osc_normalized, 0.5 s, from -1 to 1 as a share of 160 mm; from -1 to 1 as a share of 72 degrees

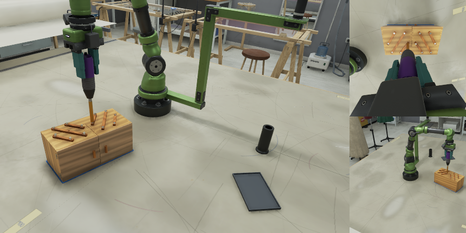R 381 33 1058, 1 2 -100, 100 -9 1, 37. Camera 879 607 1348, -75 -42 -51, -52 85 6

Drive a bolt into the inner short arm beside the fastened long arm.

[0.002, -0.008, 0.039, 0.000, 0.000, 0.000, 0.43]
